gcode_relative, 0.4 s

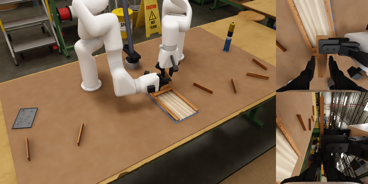R 423 -28 148, 26 97 0, 0 0 100, 4. L 386 0 171, 1 -1 -100, -26 -97 1, 36. Camera 1214 -668 900, -67 39 -64, 51 86 -1

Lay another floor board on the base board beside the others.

T1 G91 G1 X0.0 Y0.0 Z0.0 A0.0 B0.0 C0.0 S0.0
T2 G91 G1 X0.0 Y0.0 Z0.0 A0.0 B0.0 C0.0 S18.1
